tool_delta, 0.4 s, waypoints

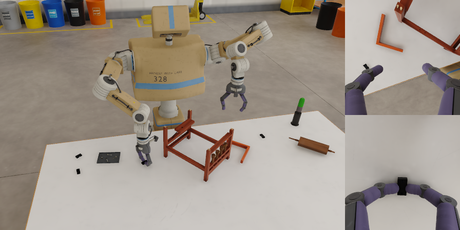R -138 1005 1032, 0 100 0, 59 0 -81, 10, tips 0 -14 129, 0 13 130. L 311 758 1175, -1 100 0, -99 -1 16, 72, tips 0 44 146, 0 -44 147. Base. Camera 1006, 0 56 83, 100 -1 0

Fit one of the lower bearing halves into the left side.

R500501477500500500490t500509495i500486491 L500500500500500500501t500499500i500500500
